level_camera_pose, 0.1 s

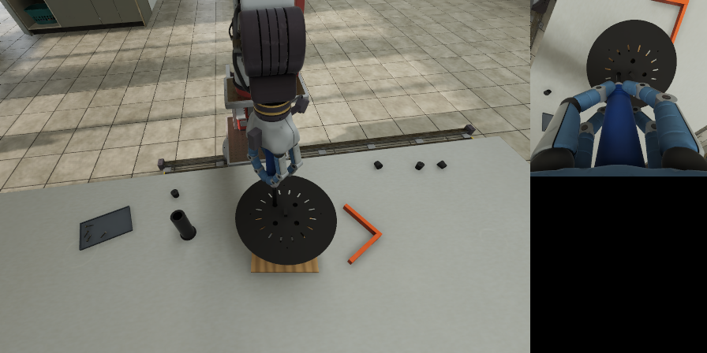R 6 387 316, 1 100 -3, 73 -3 -68, 8, tips 18 -11 145, 18 13 145, -18 6 145, -18 -5 146. Base. Camera 672, -2 78 62, 100 3 0
R502597329501600497573497432008t500500500i500500500m500500500r500500500 B500500500

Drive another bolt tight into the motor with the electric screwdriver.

R502598329501600497573497432000t498518490i506473484m506482490r506521488
